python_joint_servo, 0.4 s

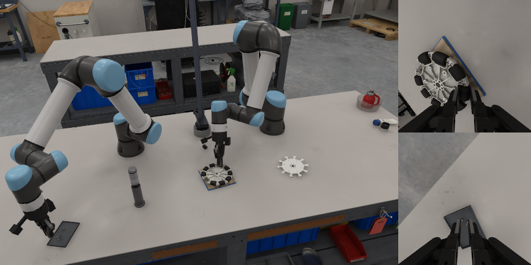R joints -41 26 99 126 90 4, 607 -718 76, 0 0 -100, -71 -70 -1, 13. L joints 47 15 137 172 104 -76, 324 24 43, 40 -9 -91, -78 49 -39, 20. Camera 1388 -263 958, -82 14 -56, 20 98 -4
right.servo_j([-0.717, 0.460, 1.732, 2.193, 1.567, 0.071])
right.gripper.move(0.013)
left.servo_j([0.824, 0.261, 2.392, 3.009, 1.815, -1.319])
left.gripper.move(0.020)

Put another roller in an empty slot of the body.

left.servo_j([0.744, 0.248, 2.438, 3.079, 1.671, -1.350])
left.gripper.move(0.035)
